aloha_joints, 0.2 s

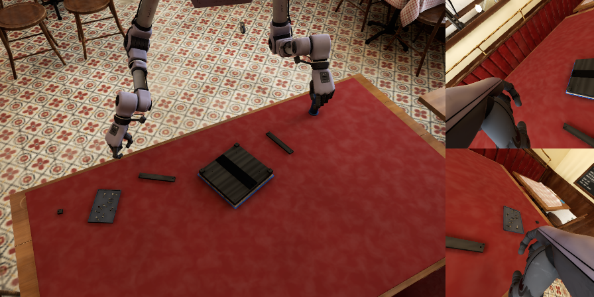R joints -12 24 93 -2 -59 55, 382 -477 84, -5 6 -100, 71 -70 -8, 19, tips 16 23 109, 23 70 109, 5 43 74, -11 40 66, -27 38 59. L joints -1 6 127 5 -89 3, 440 288 273, 0 0 -100, -100 1 0, 17, tips 15 -24 108, 23 -69 109, 5 -44 74, -11 -40 66, -27 -38 59. Torso joints 589. Base. Camera 1352 -247 1205, -63 12 -77, 19 98 0
[-0.013, 0.108, 2.218, 0.088, -1.561, 0.059, 0.18, 0.015, -0.024, 0.108, 0.023, -0.069, 0.109, 0.005, -0.044, 0.074, -0.011, -0.040, 0.066, -0.027, -0.038, 0.059, -0.216, 0.427, 1.622, -0.033, -1.035, 0.967, 0.19, 0.016, 0.023, 0.109, 0.023, 0.070, 0.109, 0.005, 0.043, 0.074, -0.011, 0.040, 0.066, -0.027, 0.038, 0.059, 0.589, 0.000, 0.000, 0.000]

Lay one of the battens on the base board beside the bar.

[-0.012, 0.109, 2.217, 0.088, -1.562, 0.060, 0.17, 0.015, -0.024, 0.108, 0.023, -0.069, 0.109, 0.005, -0.044, 0.074, -0.011, -0.040, 0.066, -0.027, -0.038, 0.059, -0.209, 0.417, 1.618, -0.039, -1.029, 0.956, 0.19, 0.015, 0.023, 0.108, 0.022, 0.070, 0.109, 0.005, 0.044, 0.074, -0.011, 0.040, 0.066, -0.027, 0.038, 0.059, 0.589, 0.000, 0.000, 0.000]
